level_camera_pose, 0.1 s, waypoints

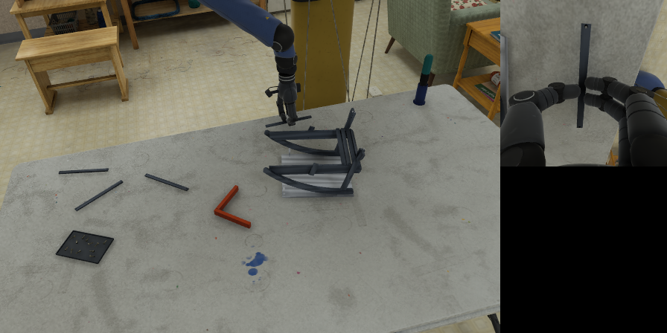R 81 997 1381, 2 100 -4, -24 4 97, 5, tips 0 -17 159, 15 11 160, -15 11 160. Base. Camera 1038, -5 66 75, 100 7 0
R520749595502600496476504597005t500500500i500500500m500500500 B500500500

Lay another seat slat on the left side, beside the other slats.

R520740589505600493463508593000t500506497i500496499m500496499
